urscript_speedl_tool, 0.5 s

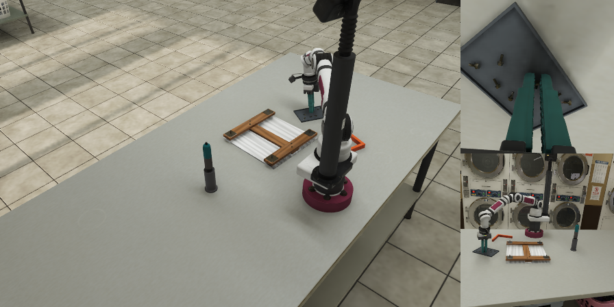R 329 959 1503, 12 99 -6, 44 0 90, 6. Camera 975, -3 62 78, 100 5 0

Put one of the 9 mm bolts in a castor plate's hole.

speedl(in_tool([0.035, -0.024, -0.043, 0.01, 0.25, -0.24]), a=5)
rq_move(255)
